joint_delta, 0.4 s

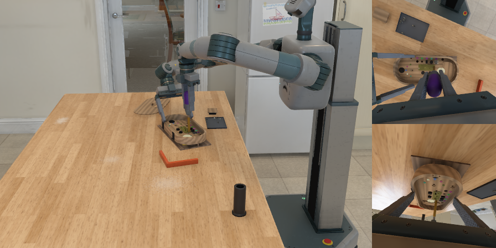R joints 77 33 -82 84 -60 68 113, 620 -32 828, -24 67 -70, -94 -34 0, 128. L joints 111 22 -109 102 -70 76 -76, 570 58 910, -4 -2 -100, -50 86 0, 34. Torso joints 585. Base. Camera 646 1947 1562, -3 -93 -36, -100 4 -1

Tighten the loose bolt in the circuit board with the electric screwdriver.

R500500500499500500500501 L496501498503495495502490 B500500500
